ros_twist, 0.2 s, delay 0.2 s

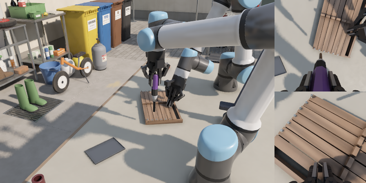R 323 -18 813, 22 38 -90, 87 -50 0, 9. L 363 138 1004, 2 0 -100, -75 -66 -2, 29. Camera 72 1046 1454, 34 -82 -47, -93 -38 -2

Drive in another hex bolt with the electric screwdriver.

right_twist: {linear: {x: 0.000, y: 0.000, z: 0.000}, angular: {x: 0.00, y: 0.00, z: 0.00}}
right_gripper: {position: 0.010}
left_twist: {linear: {x: 0.041, y: 0.026, z: -0.056}, angular: {x: 0.03, y: 0.00, z: -0.39}}
left_gripper: {position: 0.018}
